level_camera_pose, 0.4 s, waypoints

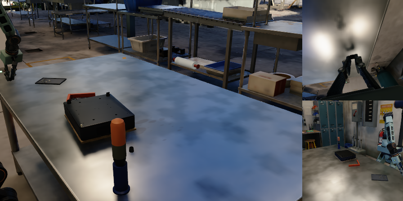R -811 497 1568, -37 87 33, -67 -1 -74, 15. Base. Camera 532, 0 38 92, 100 1 0
R297624642463587533433499426015 B500500500

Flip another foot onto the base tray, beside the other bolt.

R296625643497600501432499426009
